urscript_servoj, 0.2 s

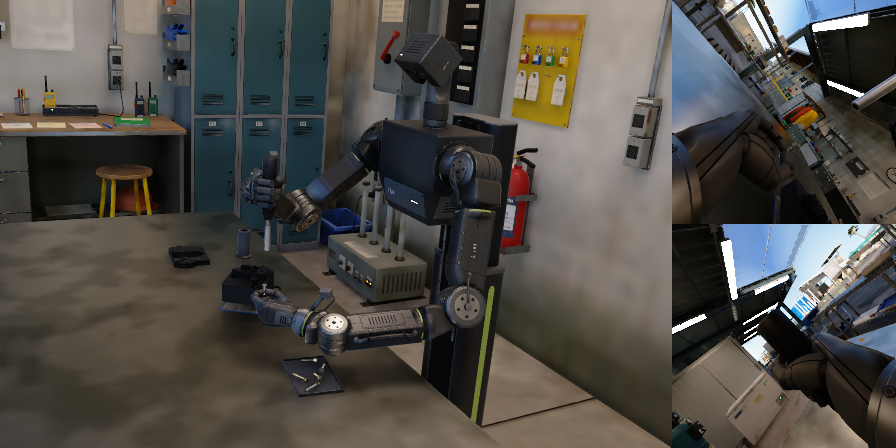R joints 46 8 -41 90 101 -36 33, 509 144 375, -45 89 7, 89 43 16, 0, tips 31 54 85, 16 29 61, 5 27 61, -7 23 58, -18 23 58. L joints 11 21 -19 81 133 -41 -11, 533 88 126, 1 -98 19, -100 -1 1, 0, tips 15 -34 90, 16 -46 91, 6 -36 57, -8 -35 51, -18 -34 46. Torso joints 711. Base. Camera 1020 1390 699, -43 -86 -28, -90 43 6
servoj([0.8075, 0.1480, -0.7117, 1.5754, 1.7686, -0.6285, 0.5699]) # right
rq_move(255) # right
set_thumb([0.031, 0.054, 0.085]) # right
set_index([0.016, 0.029, 0.061]) # right
set_middle([0.005, 0.027, 0.061]) # right
set_ring([-0.007, 0.023, 0.058]) # right
set_little([-0.018, 0.023, 0.058]) # right
servoj([0.1836, 0.3746, -0.3238, 1.4209, 2.3154, -0.7072, -0.1873]) # left
rq_move(255) # left
set_thumb([0.015, -0.034, 0.090]) # left
set_index([0.016, -0.046, 0.091]) # left
set_middle([0.006, -0.036, 0.057]) # left
set_ring([-0.008, -0.035, 0.051]) # left
set_little([-0.018, -0.034, 0.046]) # left
set_torso([0.711])
set_base([0.000, 0.000, 0.0000])

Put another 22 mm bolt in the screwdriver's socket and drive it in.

servoj([0.8111, 0.1500, -0.7138, 1.5766, 1.7658, -0.6294, 0.5728]) # right
set_thumb([0.028, 0.063, 0.080]) # right
set_index([0.018, 0.038, 0.042]) # right
set_middle([0.004, 0.039, 0.046]) # right
set_ring([-0.008, 0.036, 0.042]) # right
set_little([-0.019, 0.035, 0.038]) # right
set_thumb([0.015, -0.039, 0.088]) # left
set_index([0.017, -0.040, 0.087]) # left
set_middle([0.006, -0.036, 0.058]) # left
set_ring([-0.008, -0.035, 0.050]) # left
set_little([-0.017, -0.034, 0.046]) # left
set_base([0.000, 0.000, 0.0001])
